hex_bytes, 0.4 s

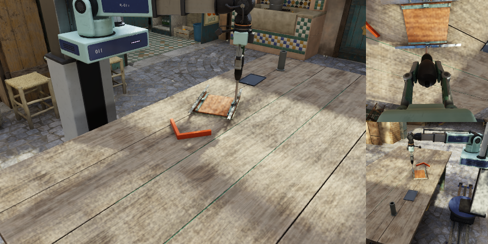R 225 398 1170, 0 100 1, 33 -1 94, 37. Base. Camera 610, 0 50 87, 100 0 0

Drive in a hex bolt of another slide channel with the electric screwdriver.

7FE827800800800800FFF800800800
